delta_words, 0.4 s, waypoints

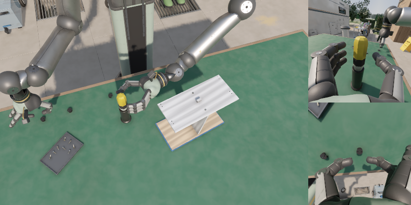R -464 824 397, -4 100 -1, -94 -4 -33, 30, tips 0 -25 129, 23 103 129, 0 23 131, -23 103 129. L -95 720 416, -83 1 -56, -56 -1 83, 65, tips 0 42 145, 23 -41 146, 0 -41 147, -23 -41 147. Base. Camera 1634, 2 87 49, 100 -2 0

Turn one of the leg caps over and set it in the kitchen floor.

R right 0 close 1t500500501m500500500r500499500 L right 73 up 19 away 49 open 10t500506500i500496500m500495500r500496500 B500500500
